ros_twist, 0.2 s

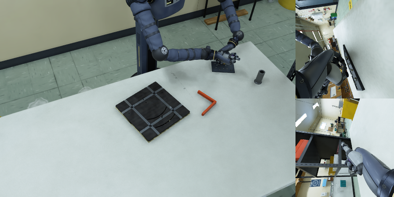R 562 163 196, 33 87 35, 91 -20 -37, 0, tips 66 95 80, 21 38 73, 5 32 65, -11 30 63, -29 43 73. L 470 172 23, 67 -55 -50, 64 77 0, 0, tips 17 -39 106, 19 -52 108, 7 -44 68, -10 -41 61, -22 -40 55. Base. Camera 1246 -1119 1369, -49 41 -77, 64 77 0

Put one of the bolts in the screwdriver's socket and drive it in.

right_twist: {linear: {x: 0.000, y: 0.000, z: 0.000}, angular: {x: 0.00, y: 0.00, z: 0.00}}
right_gripper: {position: 0.000}
right_thumb: {thumb_x: 0.000, thumb_y: 0.000, thumb_z: 0.000}
right_index: {index_x: 0.000, index_y: 0.000, index_z: 0.000}
right_middle: {middle_x: 0.000, middle_y: 0.000, middle_z: 0.000}
right_ring: {ring_x: 0.000, ring_y: 0.000, ring_z: 0.000}
right_little: {little_x: 0.000, little_y: 0.000, little_z: 0.000}
left_twist: {linear: {x: 0.000, y: 0.000, z: 0.000}, angular: {x: 0.00, y: 0.00, z: 0.00}}
left_gripper: {position: 0.001}
left_thumb: {thumb_x: 0.000, thumb_y: 0.000, thumb_z: 0.000}
left_index: {index_x: 0.000, index_y: 0.000, index_z: 0.000}
left_middle: {middle_x: 0.000, middle_y: 0.000, middle_z: 0.000}
left_ring: {ring_x: 0.000, ring_y: 0.000, ring_z: 0.000}
left_little: {little_x: 0.000, little_y: 0.000, little_z: 0.000}
cmd_vel: {linear: {x: 0.000, y: 0.000}, angular: {z: 0.00}}
